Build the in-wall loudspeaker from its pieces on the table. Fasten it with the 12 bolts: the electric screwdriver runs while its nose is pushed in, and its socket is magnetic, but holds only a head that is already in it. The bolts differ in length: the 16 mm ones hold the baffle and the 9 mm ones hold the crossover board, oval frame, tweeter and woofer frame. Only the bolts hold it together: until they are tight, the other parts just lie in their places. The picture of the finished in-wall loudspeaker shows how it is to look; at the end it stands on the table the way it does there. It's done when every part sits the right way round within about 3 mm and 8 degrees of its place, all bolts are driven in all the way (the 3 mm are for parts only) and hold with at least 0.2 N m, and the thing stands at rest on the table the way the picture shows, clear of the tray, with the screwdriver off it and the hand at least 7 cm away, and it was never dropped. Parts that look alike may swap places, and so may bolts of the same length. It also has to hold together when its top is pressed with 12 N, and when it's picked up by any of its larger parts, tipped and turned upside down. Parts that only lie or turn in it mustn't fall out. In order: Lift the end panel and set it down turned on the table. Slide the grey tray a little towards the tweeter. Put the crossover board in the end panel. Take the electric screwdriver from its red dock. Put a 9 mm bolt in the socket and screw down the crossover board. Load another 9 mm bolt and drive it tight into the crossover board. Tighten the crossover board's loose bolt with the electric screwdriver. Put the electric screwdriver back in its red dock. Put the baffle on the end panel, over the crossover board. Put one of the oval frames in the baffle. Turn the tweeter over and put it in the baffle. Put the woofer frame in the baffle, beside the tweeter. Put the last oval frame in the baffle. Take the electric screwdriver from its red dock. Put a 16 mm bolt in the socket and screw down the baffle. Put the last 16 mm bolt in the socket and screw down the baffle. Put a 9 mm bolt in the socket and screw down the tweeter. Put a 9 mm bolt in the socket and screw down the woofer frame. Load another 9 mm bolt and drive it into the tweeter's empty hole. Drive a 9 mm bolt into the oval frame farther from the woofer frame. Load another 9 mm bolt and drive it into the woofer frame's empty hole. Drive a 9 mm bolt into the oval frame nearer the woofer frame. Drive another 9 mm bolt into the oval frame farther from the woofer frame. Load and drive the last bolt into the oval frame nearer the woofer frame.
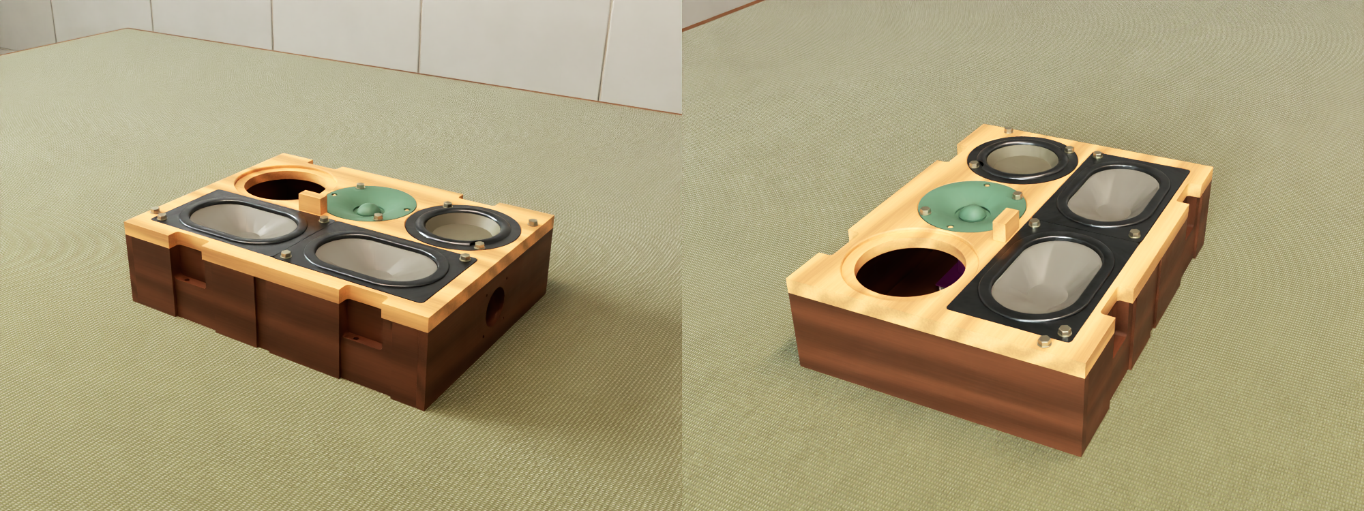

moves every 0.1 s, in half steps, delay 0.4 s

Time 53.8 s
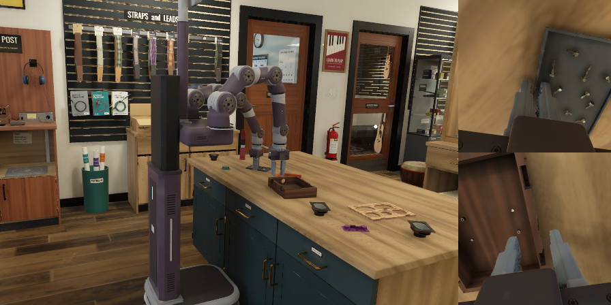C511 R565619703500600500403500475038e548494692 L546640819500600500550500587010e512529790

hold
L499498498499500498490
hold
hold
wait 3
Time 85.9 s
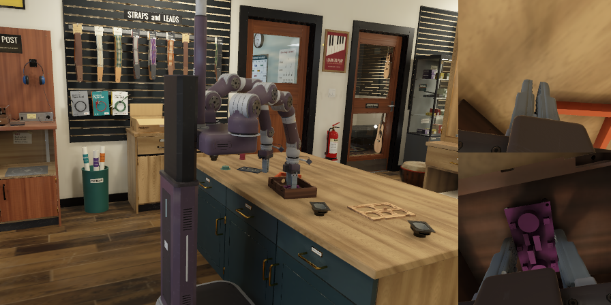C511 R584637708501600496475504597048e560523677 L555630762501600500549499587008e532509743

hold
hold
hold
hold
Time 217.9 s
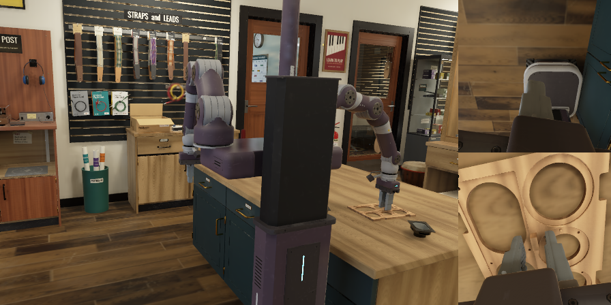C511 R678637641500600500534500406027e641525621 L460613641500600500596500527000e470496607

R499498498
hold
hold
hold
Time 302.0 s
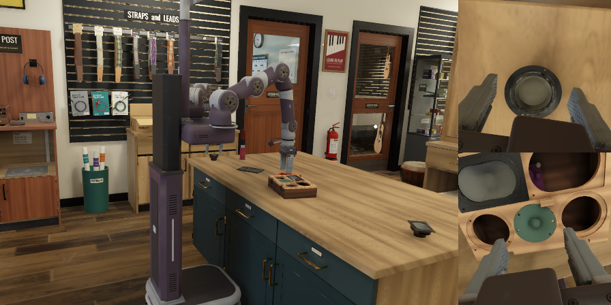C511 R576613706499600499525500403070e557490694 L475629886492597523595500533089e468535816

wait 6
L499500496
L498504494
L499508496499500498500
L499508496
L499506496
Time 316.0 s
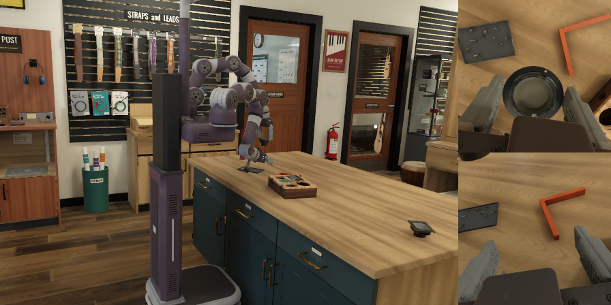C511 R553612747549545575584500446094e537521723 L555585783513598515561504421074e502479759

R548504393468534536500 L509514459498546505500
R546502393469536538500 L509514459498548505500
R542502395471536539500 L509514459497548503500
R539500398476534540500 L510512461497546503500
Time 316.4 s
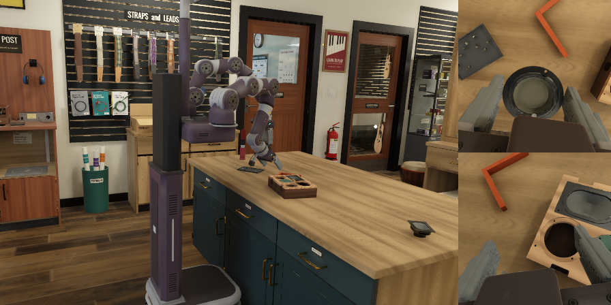C511 R563613725549572549570501429094e549506711 L558589775512599509530505405074e505481756

R539500398478534541500 L509512459497546503500
R539500398479536543500 L509512457496548501500
R539498398481536543500 L507512458496548501500
R540496400487534536500 L507512459498548501500
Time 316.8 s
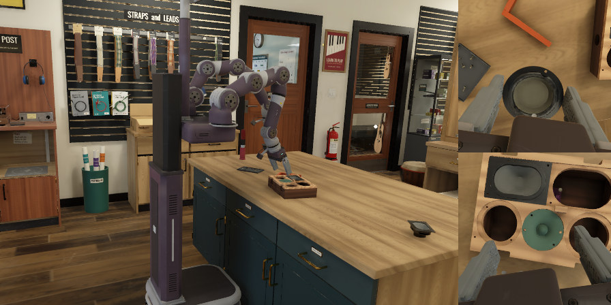C511 R573614703535591522551501414094e558493694 L560592766510599504496504400074e508484754

R544496398493534528500 L507512459498548501500
R549496397496534514500 L507512459496546501500
R550496400499530503500 L507512459496546501500
R549498407499528496500 L507514459496548499500
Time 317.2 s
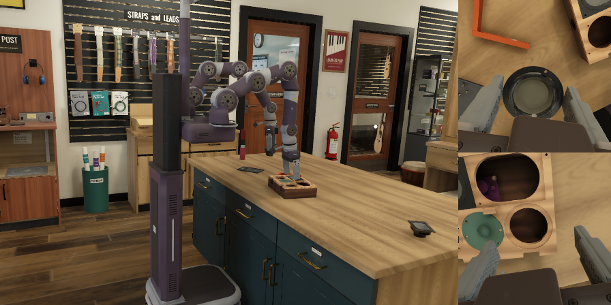C511 R581615682509600503528500404094e563489677 L562596757508600498462501408074e511487751

R548498412499528496500 L508514461496548499500
R541496423497522497500 L506514462496546499500
R534496433497518497500 L508512461496546499500
R525496449497512497500 L507514459495548498500
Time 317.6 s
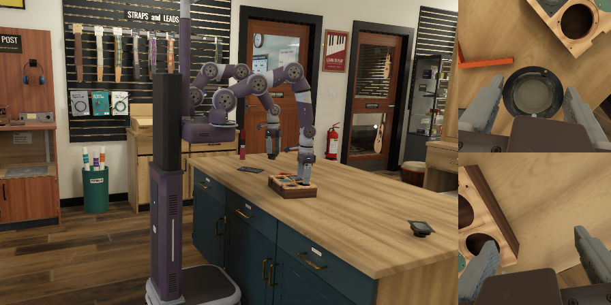C511 R591614662497600501506501400094e568491660 L564599749506600494433499426074e514490748

R516496465499508498500 L505514460493546498500
R507496483 L506512462493546498500
L508512461493546498500
L508512461494548496500
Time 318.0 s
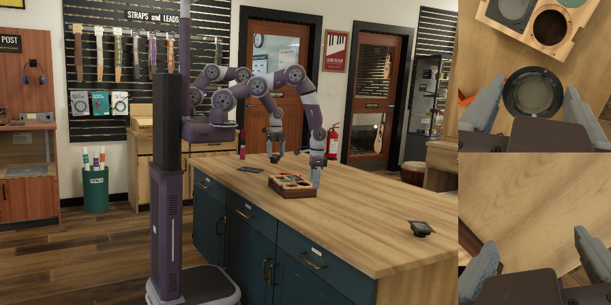C511 R600614645499600500489500401094e568494649 L567602740503599489412497453074e517495745

L507514459494546496500
L507516459492546496500
L507524464492542496500
L504540475495530498500
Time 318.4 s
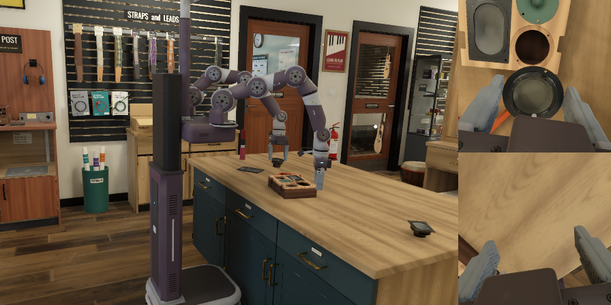C511 R602614641499600501485500401094e568495645 L568606733499599485402496482074e520500741

L502552487497516497500
L498548494
L498534501499502498500
L496516501
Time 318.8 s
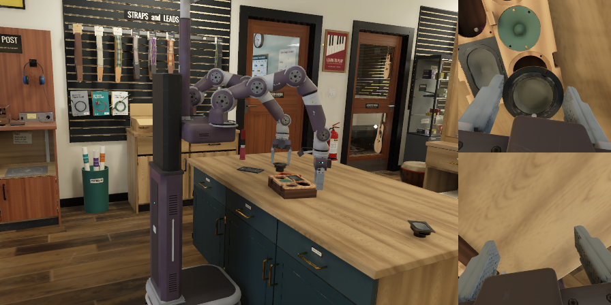C511 R602614641499600500486500401094e568495646 L571610723495598481402499520074e523507738

hold
hold
hold
hold
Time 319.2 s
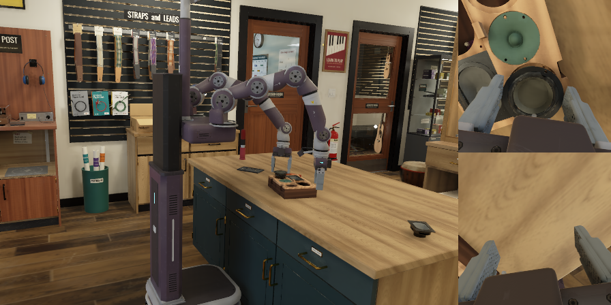C511 R602614641499600500486500401094e568495646 L571620721494598480404500528074e525516737

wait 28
L498498501
L497502503
L497506503498500501500
L496506501
L498502501
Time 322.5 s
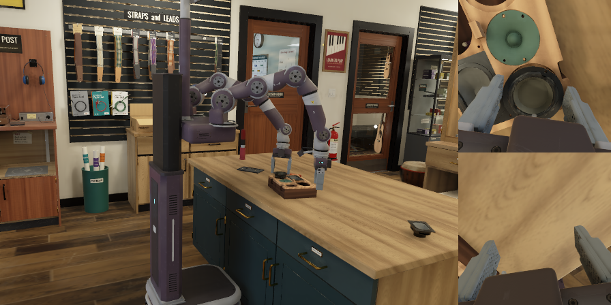C511 R602614641499600500485500401094e568495646 L571621721494598480404500528074e525516737

hold
L498498501
hold
hold
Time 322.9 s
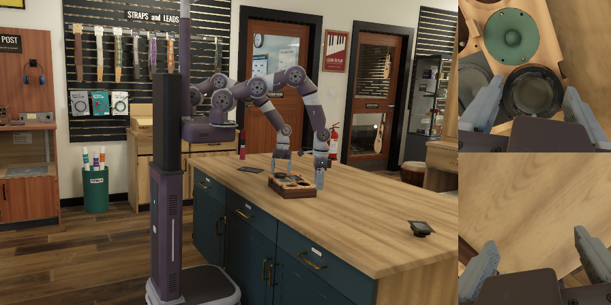C511 R602614641499600500485500401094e568495646 L571623721494598479404500528074e525518737

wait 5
L498500501
L498500501499498498500
L498500501
hold
hold
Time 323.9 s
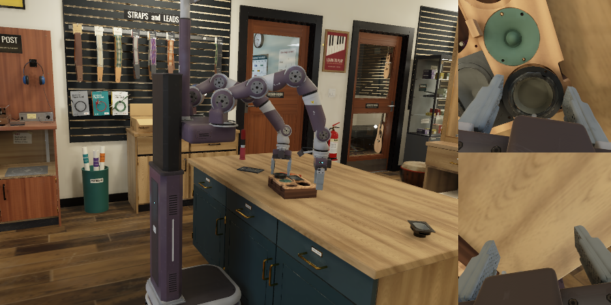C511 R602614641499600500485500401094e569495646 L571623721494598479404500528074e525518737

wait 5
L498498501498500501500e496512501
L498496501492502503500
L499494503486502503500
L499494503
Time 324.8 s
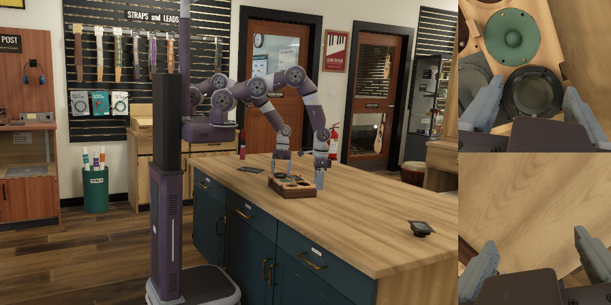C511 R602614641499600500485500401094e568495646 L571623721494598479404500527074e525518737

hold
hold
hold
L498496501498500501500
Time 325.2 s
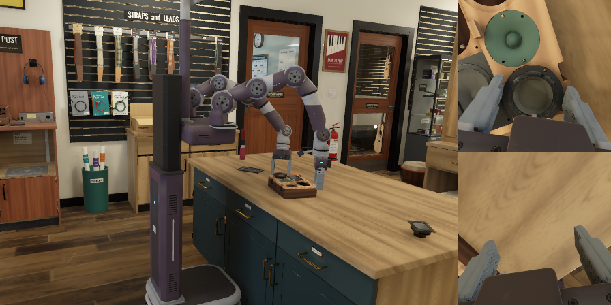C511 R602614641500600500485500401094e568495646 L571623721493596474404500528074e525520739

hold
hold
hold
hold
L498498501
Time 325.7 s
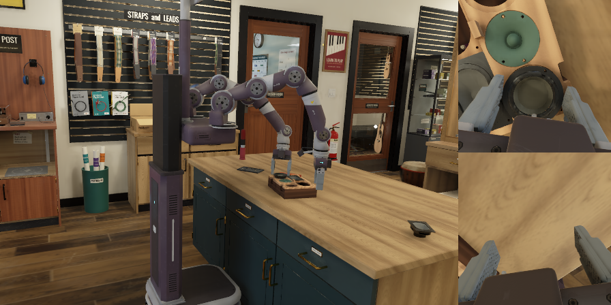C511 R602614641499600500485500401094e568495646 L571623721492596472404500528074e525521739

L498502501496498499500
L498506501494498500500
L498506501
L498504501
L498500501500500500500
hold
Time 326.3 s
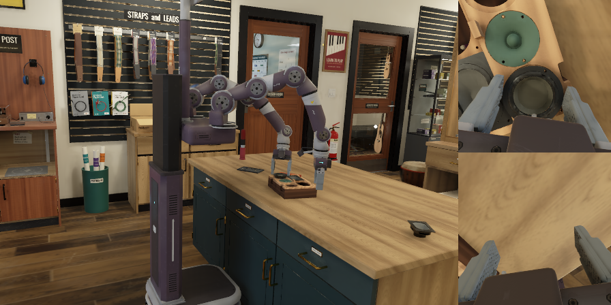C511 R602614641499600500485500401094e568495646 L571623721492596472404500527074e525521740

hold
hold
hold
hold
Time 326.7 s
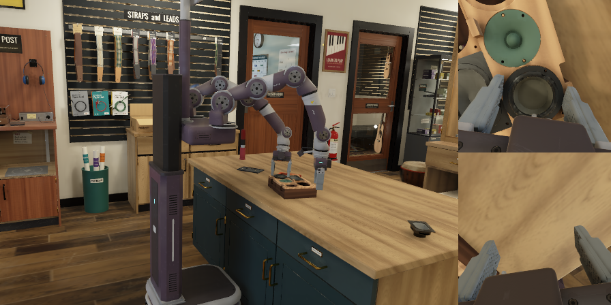C511 R602614641499600500485500401094e568495646 L571625721492595469404500527074e525523740

hold
L498498501500500500514
L498498501500500500505
L496498501500500500494
hold
L496498501500500500497
hold
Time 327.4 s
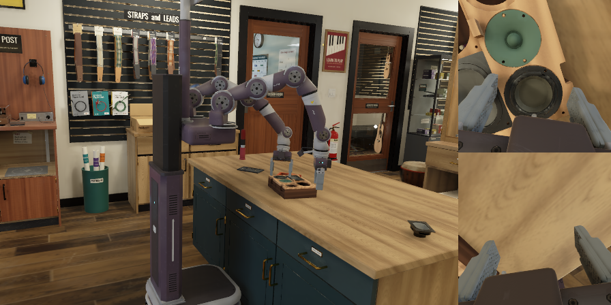C511 R602614641499600500485500401094e568495646 L571625721492595469404500527088e525523740

hold
hold
hold
hold
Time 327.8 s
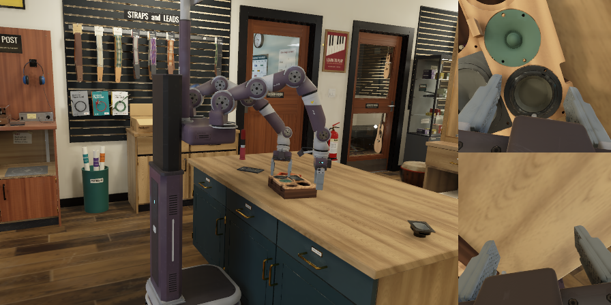C511 R602614641499600500485500401094e568495646 L571625721491595469404500527079e525523740

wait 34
L496488501
L495470504500500500504
L486464522502496499500
L473470545506488498500
L460482569508480499500
L451490586511476501500
L446496597511474502500
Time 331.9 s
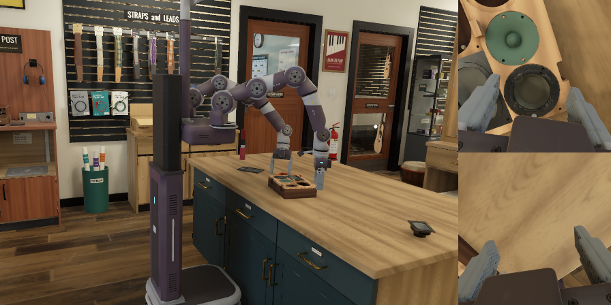C511 R602614641499600500485500401094e568495646 L571622722491595469404500527083e525521741

L444498597513472502500
L444496597513470502500
L444496597513468502500
L444496597514468504500
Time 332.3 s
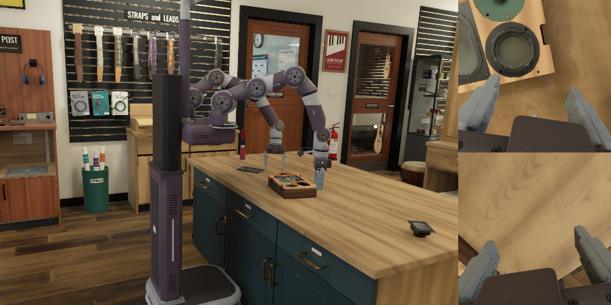C511 R602614641499600500485500401094e568496646 L563618737497597474401500512083e520511747

L444496597514468504500
L444496597514466504500
L443498600512466504500
L444498597512466504500
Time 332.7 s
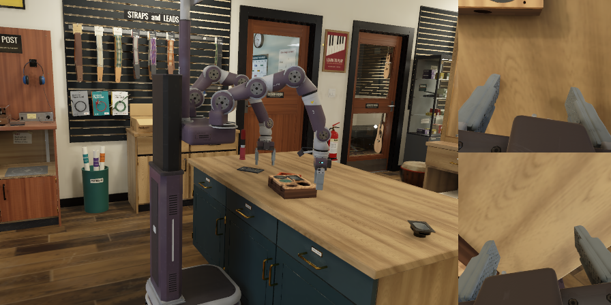C511 R602614641499600500485500401094e568496646 L552618757501598482401499490083e514504757

L446498595514468504500
L451498584512470504500
L459498571510474503500
L466498556508480504500
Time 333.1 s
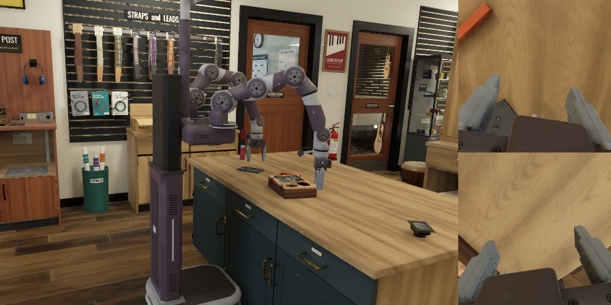C511 R602614641499600500485500401094e568496646 L542617775502599490405498469083e508500767

L474500541508486504500
L482500523505492502500
hold
L497498503
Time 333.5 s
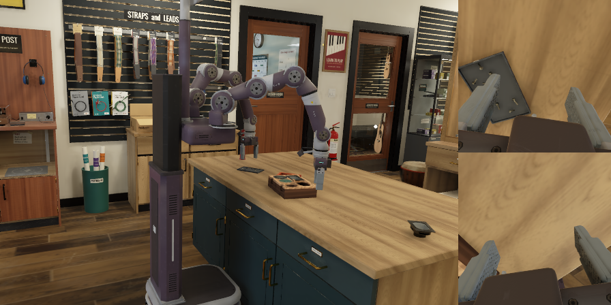C511 R602614641499600500485500401094e568496646 L533617792501600497414500450083e503499775

hold
hold
B499499498
B496492487
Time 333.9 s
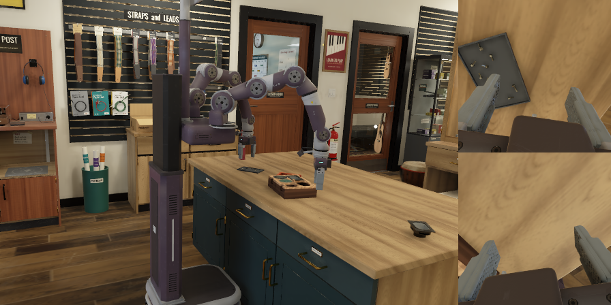C511 R602614641499600500486500401094e568496646 L529617798500600500417500444083e502499778

B490482469
B483472452
B478466442
B477464438
B479466442
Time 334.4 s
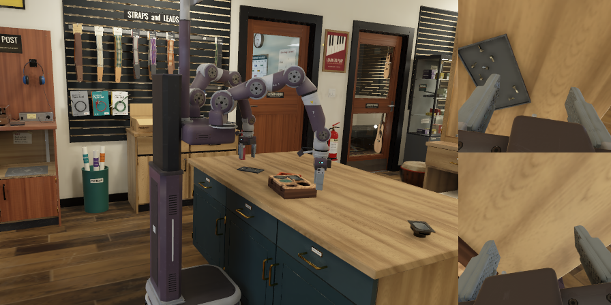C511 R601614638499600500484500401094e567496643 L531617797500600500416500445083e503499776

B484473453
B490483470
B496492485
B500491484
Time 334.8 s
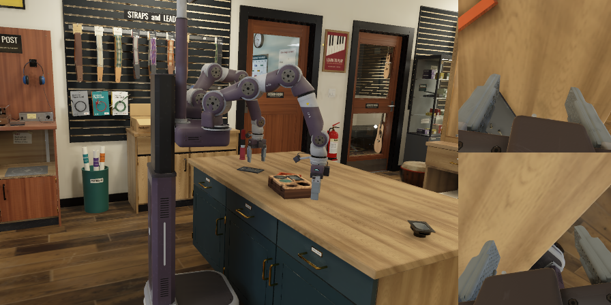C511 R591614606499600500471500404094e556495611 L542617772500600500410500457083e513499753

B502482469
B502472452
B501466441
B501464438
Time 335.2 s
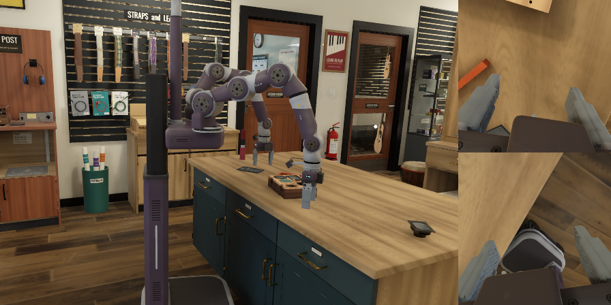C511 R578614579500600501460501408094e547495594 L550617750500600501405500468083e518499738

B501467443
B501474455
B501484472
B502493485
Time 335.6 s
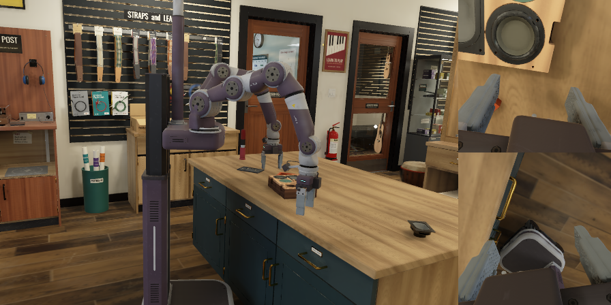C511 R569614555499600500449500414094e540496572 L562617729500600500402500480083e529499720

B505492482
B510485466
B514476450
B517471440
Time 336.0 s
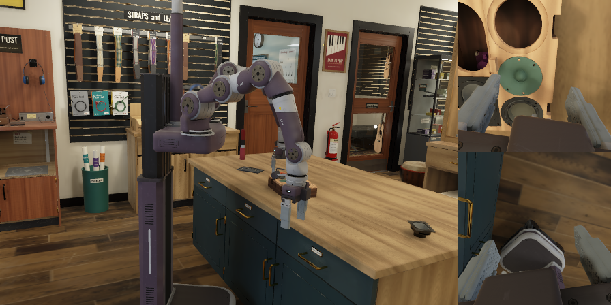C511 R555614530500600501438501422094e529495552 L571617702500600501400500493083e537499699

B518470438
B516473443
B512479456
B507488474
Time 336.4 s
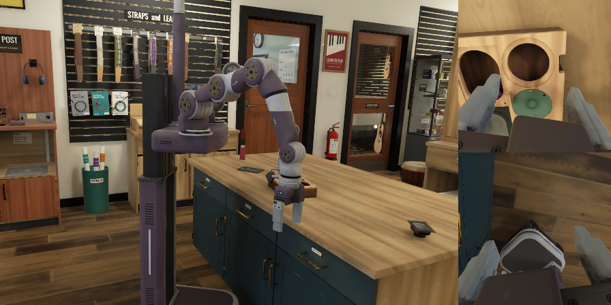C511 R548613517500600500431500427094e523496540 L579617688500600500400500502083e545499686

B505495486
B509495481
B517491465
B525486449
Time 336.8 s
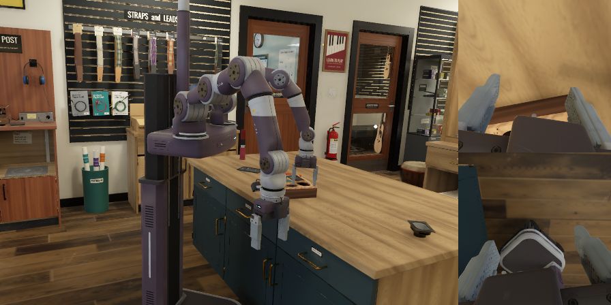C511 R533614493500600501421500439094e510495519 L589617656500600501401500517083e555499660

B529483441
B530482439
B527485445
B520489458
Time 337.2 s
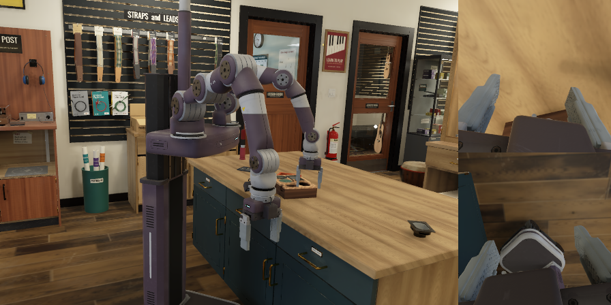C511 R524613485500600500416500445094e506496512 L594617644500600500403500525083e560499649

B511494476
B507498487
B512500480
B522499463
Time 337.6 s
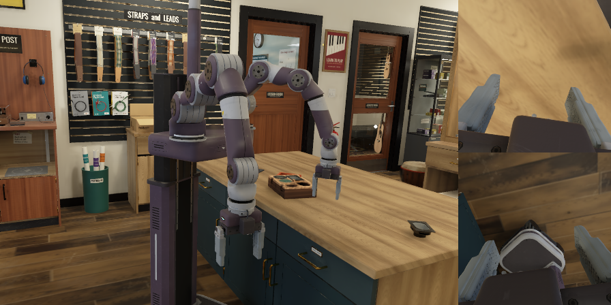C511 R511614466500600501409500458094e495496496 L603617613500600501408500539083e571499623

B531498448
B536498440
B537498439
B532499446
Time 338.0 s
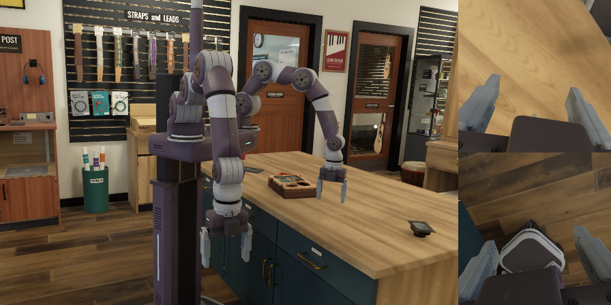C511 R501613460500600500406500466094e490495492 L606616599501600500411500547083e575499613

B524499459
B512500478
B507502487
B513508479
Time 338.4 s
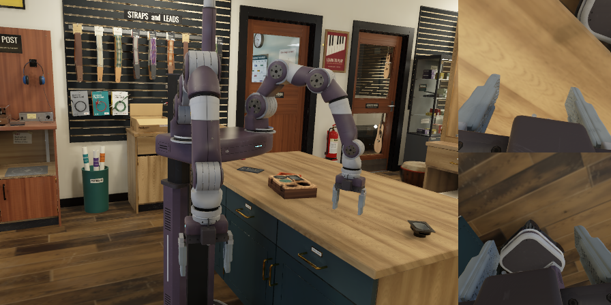C511 R489614448500600501402500482094e482496482 L614617568500600501420500560083e585499588

B524515462
B533521447
B538523439
B539523439
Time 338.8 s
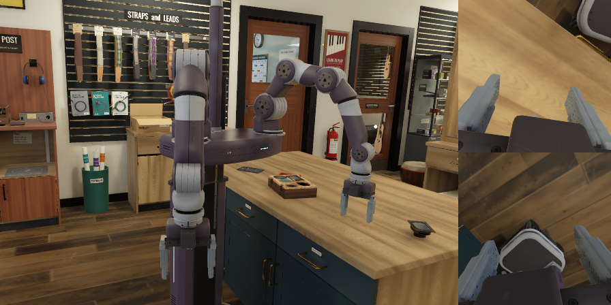C511 R480614445500600501401500490094e477495479 L615617554500600501425500567083e588498576

B534520447
B524514461
B511507481
hold
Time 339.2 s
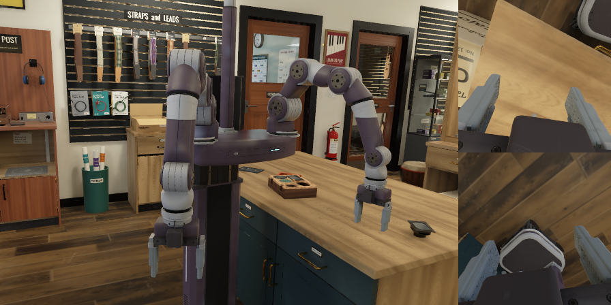C511 R474614444500600501400500504094e475496478 L623617533500600500435500576083e599499558

hold
hold
hold
hold
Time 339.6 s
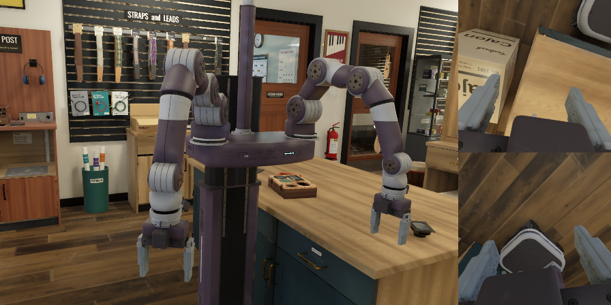C511 R468614443500600501401500515094e472495477 L626617514500600501444500583083e605499543

hold
hold
hold
hold
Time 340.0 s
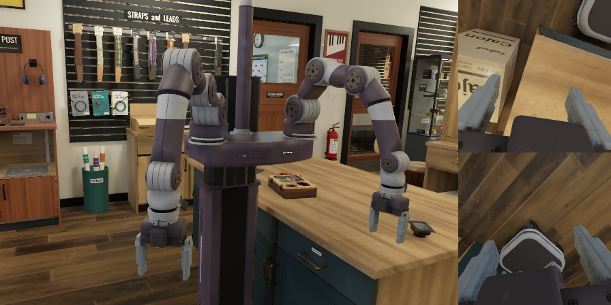C511 R467614443500600500401500515094e473496477 L625617515501600500445500583083e605499543

hold
L504500505500498500500
L514498516500494500500
L526498531500488500500
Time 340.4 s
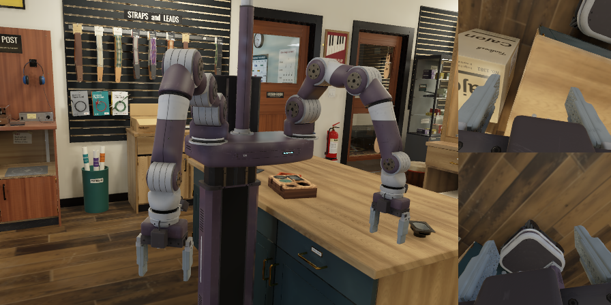C511 R468614443500600501401500515094e473496477 L626617515500600500445500583083e605499543

L541498545500482500500
L551500557500478500500
L560498564500474500500
L567498572500470500500
